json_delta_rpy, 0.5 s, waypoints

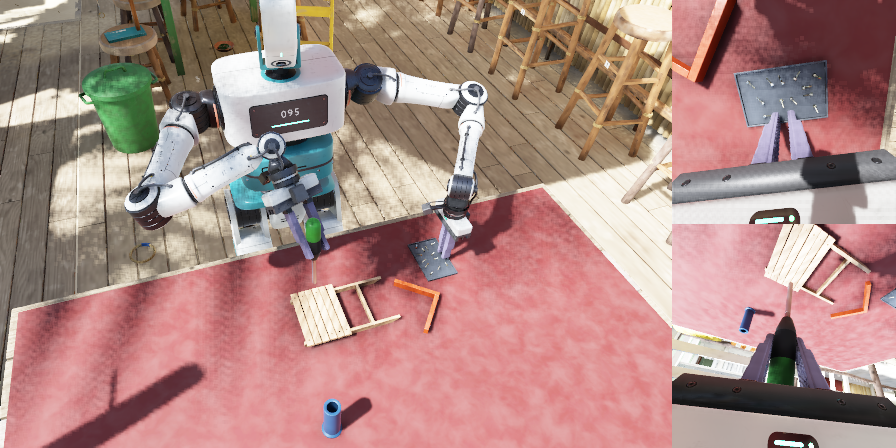R 474 -31 287, 60 21 -77, -33 94 0, 35. L 384 393 31, -1 0 -100, -100 -2 1, 14. Base. Camera 1231 -249 1186, -66 23 -72, 32 95 1

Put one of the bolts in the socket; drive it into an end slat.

{"right": {"position": {"x": -9.0, "y": 2.4, "z": 1.0}, "rotation": {"roll": 0.1, "pitch": 0.3, "yaw": 0.2}, "grip": 0.00}, "left": {"position": {"x": 0.1, "y": 0.0, "z": 0.4}}, "base": {"forward": -0.2, "left": 0.0, "turn_left": 0.0}}
